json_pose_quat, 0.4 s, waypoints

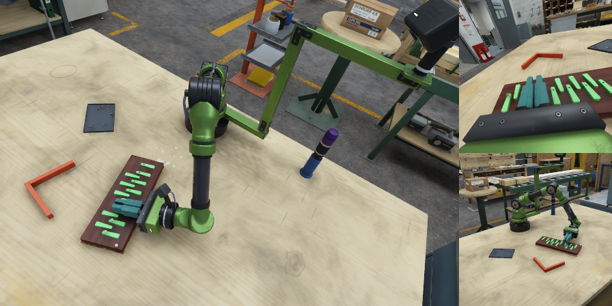R 465 47 816, 36 -92 -17, -93 -36 0, 6. Camera 654 378 1460, -62 -24 -74, -53 83 18
{"arm": {"position": [0.465, 0.047, 0.816], "rotation": [0.362, 0.631, -0.432, 0.532], "gripper": 0.006}}

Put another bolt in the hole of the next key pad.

{"arm": {"position": [0.465, 0.047, 0.814], "gripper": 0.000}}
